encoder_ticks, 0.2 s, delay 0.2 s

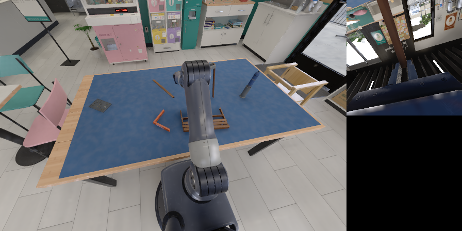R joints 3 59 62 -104 94 -59, 632 -245 296, 0 -97 26, 100 0 0, 18. Torso joints 430. Base. Camera 14 138 687, 59 -12 -80, -20 -98 0
2083,2719,2754,864,3122,1377,18,430,0,0,2048

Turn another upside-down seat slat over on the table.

2054,2719,2758,914,3124,1377,15,430,0,0,2048
